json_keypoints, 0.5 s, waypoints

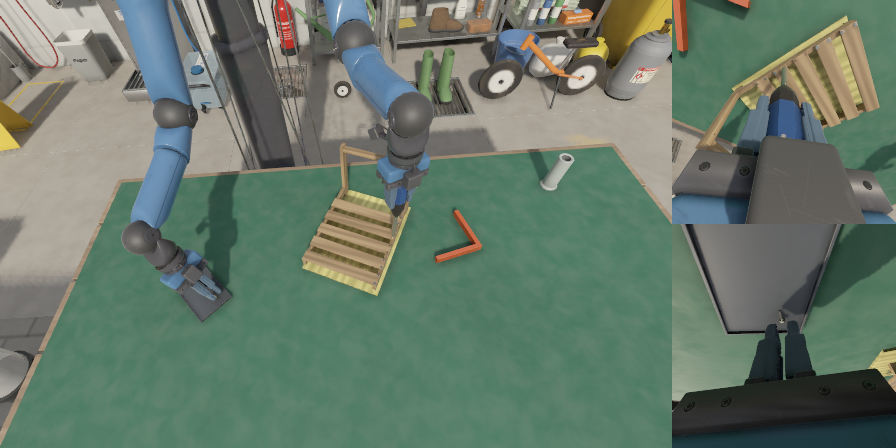R 507 -422 34, 37 24 -90, -49 87 3, 10. L 645 50 223, -1 0 -100, -13 -99 0, 34. Base. Camera 994 -290 802, -52 26 -81, 53 85 -6
{"right": {"points": [462.8, -450.2, 142.3, 514.4, -435.1, 33.9, 499.5, -408.8, 34.7]}, "left": {"points": [646.0, 49.8, 343.0, 641.5, 23.4, 223.0, 648.4, 76.8, 223.1]}, "base": [0.0, 0.0, 0.000]}

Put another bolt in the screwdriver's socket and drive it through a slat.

{"right": {"points": [468.0, -447.9, 148.4, 504.6, -439.0, 33.5, 505.0, -409.5, 39.9]}, "left": {"points": [645.8, 49.7, 344.3, 641.9, 28.7, 224.2, 647.4, 71.6, 224.3]}, "base": [-0.1, 0.0, 0.000]}
